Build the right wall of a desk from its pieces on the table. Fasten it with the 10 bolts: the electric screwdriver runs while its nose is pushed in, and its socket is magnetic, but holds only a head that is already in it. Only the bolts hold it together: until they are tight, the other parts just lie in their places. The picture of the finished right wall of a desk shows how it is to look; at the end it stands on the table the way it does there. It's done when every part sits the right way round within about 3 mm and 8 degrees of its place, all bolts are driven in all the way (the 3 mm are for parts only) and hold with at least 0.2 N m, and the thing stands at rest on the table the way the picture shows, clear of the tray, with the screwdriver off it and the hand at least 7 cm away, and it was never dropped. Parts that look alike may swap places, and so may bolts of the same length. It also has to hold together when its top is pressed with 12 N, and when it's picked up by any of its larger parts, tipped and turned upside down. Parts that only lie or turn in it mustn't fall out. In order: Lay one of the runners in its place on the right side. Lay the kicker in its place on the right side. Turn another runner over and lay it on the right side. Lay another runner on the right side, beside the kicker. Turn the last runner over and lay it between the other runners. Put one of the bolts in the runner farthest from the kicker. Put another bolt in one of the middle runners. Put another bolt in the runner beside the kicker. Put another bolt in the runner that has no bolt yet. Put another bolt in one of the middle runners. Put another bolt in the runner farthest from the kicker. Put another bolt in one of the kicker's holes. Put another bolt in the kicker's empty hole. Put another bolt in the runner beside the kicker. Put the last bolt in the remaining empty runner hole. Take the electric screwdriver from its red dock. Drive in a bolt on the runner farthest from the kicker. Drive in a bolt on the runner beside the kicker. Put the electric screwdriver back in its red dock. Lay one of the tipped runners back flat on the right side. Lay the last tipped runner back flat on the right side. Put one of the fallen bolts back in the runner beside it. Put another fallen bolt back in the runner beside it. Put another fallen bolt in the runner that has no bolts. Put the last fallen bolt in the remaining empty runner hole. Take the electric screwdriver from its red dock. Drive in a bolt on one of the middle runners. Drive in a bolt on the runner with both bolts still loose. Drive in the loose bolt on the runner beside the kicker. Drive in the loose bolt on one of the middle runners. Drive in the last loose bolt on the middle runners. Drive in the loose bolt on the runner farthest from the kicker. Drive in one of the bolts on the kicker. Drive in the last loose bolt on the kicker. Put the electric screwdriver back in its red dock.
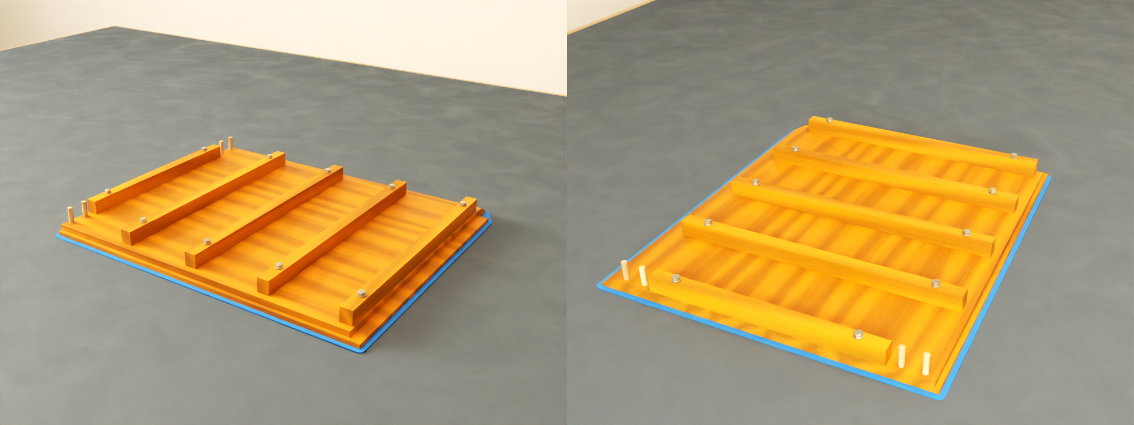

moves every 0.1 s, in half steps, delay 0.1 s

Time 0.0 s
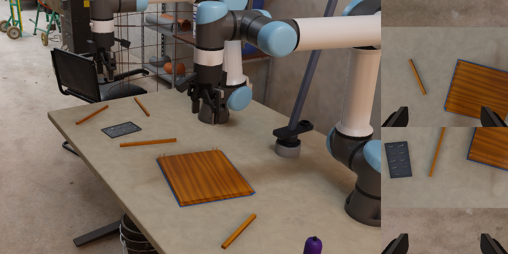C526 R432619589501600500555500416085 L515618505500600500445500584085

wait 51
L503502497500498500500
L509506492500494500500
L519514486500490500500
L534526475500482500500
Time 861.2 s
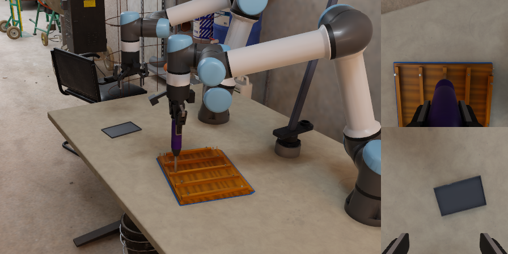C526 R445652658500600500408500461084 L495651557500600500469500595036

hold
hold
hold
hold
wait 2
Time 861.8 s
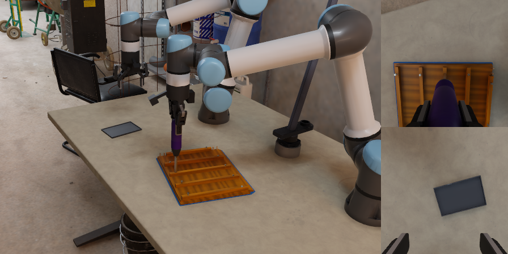C526 R445652658500600500408500461084 L495651557500600500469500595036

hold
hold
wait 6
L501504499
L501500499
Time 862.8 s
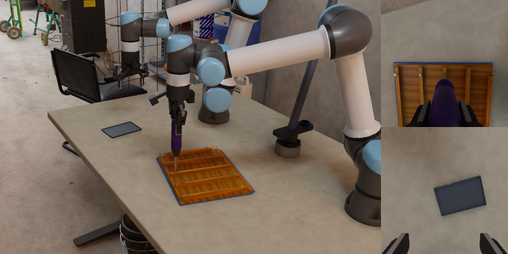C526 R445652658500600500408500461084 L495651557500600500469500595036

L501496499
L501488499
L501476499
L503464495
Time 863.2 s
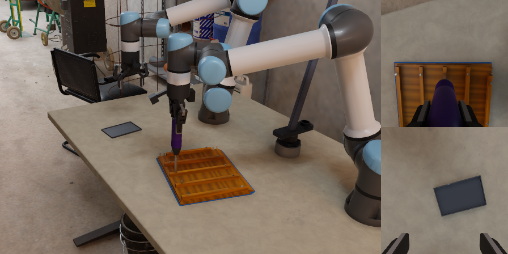C526 R445652658500600500408500461084 L496649557499600500469500595036

L504466483
L506474468
L511482453
L512488444
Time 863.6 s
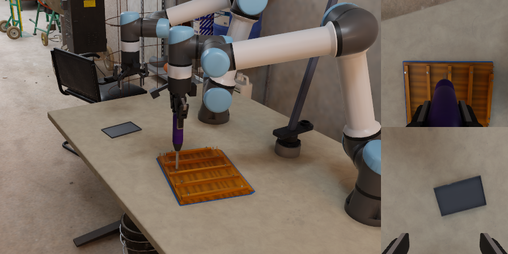C526 R445653658500600500408500461084 L497643552500600500469500595036

L512496444
L511498453
L508498466
L504498480
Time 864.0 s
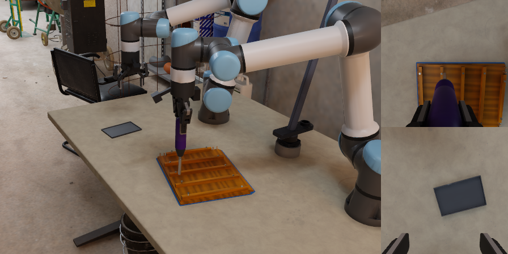C526 R445652658500600500408500461084 L499643541500600500469500595036

hold
hold
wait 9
L501500501
L503504503
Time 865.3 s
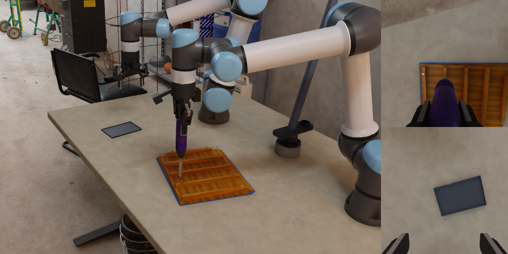C526 R445652658500600500408500461084 L499643540500600500469500595036

L507510502
L507514502
L505514503
L505512503
